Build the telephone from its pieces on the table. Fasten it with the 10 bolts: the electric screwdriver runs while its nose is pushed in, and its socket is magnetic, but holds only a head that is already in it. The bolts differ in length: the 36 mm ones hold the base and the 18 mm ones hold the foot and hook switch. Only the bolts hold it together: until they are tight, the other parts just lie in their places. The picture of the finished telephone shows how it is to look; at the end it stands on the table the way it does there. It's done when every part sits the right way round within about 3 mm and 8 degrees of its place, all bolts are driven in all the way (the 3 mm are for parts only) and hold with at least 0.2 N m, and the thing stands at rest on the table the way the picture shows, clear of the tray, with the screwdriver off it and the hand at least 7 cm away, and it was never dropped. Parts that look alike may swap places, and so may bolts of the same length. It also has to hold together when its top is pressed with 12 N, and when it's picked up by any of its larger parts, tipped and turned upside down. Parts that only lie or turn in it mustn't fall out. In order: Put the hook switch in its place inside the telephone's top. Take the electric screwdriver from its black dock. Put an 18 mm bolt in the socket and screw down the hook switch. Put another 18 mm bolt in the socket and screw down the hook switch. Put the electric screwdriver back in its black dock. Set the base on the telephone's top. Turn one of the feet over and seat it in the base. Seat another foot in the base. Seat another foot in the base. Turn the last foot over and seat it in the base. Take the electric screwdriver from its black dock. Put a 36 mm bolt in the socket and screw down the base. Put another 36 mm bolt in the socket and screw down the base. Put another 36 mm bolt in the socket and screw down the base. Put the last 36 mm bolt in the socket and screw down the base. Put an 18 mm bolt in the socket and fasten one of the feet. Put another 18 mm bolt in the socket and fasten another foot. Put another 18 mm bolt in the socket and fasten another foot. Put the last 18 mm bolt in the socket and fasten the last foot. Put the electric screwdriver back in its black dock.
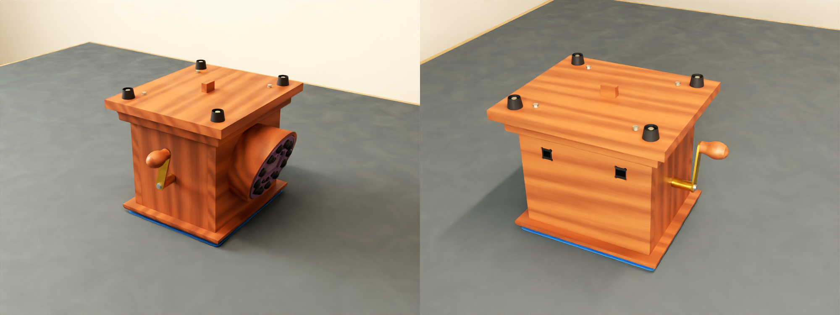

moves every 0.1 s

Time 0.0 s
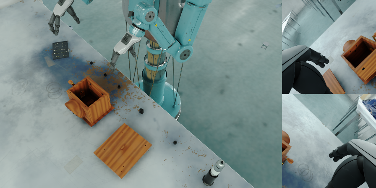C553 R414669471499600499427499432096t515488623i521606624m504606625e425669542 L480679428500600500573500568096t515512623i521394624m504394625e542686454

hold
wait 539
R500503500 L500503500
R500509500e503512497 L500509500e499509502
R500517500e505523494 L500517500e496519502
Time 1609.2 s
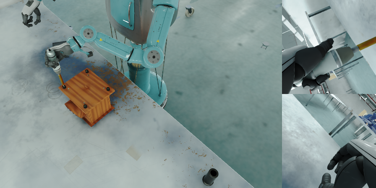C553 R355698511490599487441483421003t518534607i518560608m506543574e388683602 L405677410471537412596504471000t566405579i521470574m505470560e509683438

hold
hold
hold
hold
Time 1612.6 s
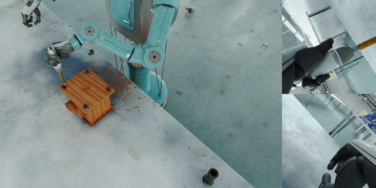C553 R355698510490599487441483421003t518534607i518560608m506543574e388683602 L407675411471537412596504471000t566405579i521470574m505470560e510682437

L506500504
L505500503
L504499503
L503499502
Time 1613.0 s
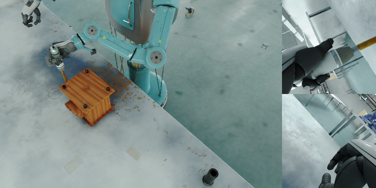C553 R355698510490599487441483421003t518534607i518560608m506543574e388683602 L409675412471537412596504471000t566405579i521470574m505470560e511683437

hold
hold
hold
hold
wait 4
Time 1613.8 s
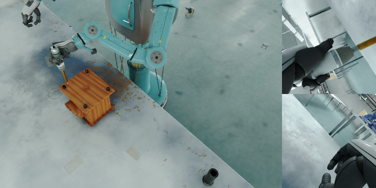C553 R355698510490599487441483421003t518534607i518560608m506543574e388683602 L410675412471537412596504471000t566405579i521470574m505470560e512683437

hold
hold
hold
hold
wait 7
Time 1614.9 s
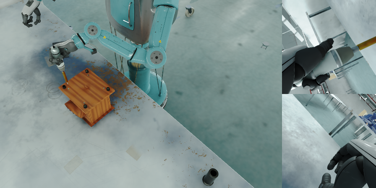C553 R355698510490599487441483421003t518534607i518560608m506543574e388683602 L410675412471537412596504471000t566405579i521470574m505470560e512683437

hold
hold
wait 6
L500499500
L498499499
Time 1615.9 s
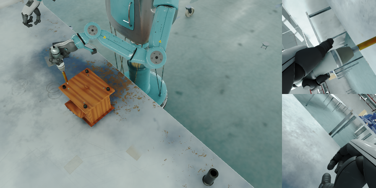C553 R355698510490599487441483421003t518534607i518560608m506543574e388683602 L410675412471537412596504471000t566405579i521470574m505470560e512683437

L496499498
L494500497
L493500497
L493499497
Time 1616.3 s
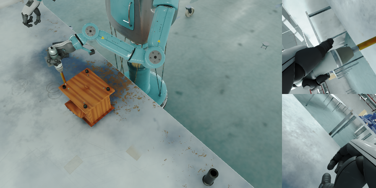C553 R355698510490599487441483421003t518534607i518560608m506543574e388683602 L407675411472537412596504471000t566405579i521470574m505470560e510682437

L494499497
L496499498
L498499499
hold
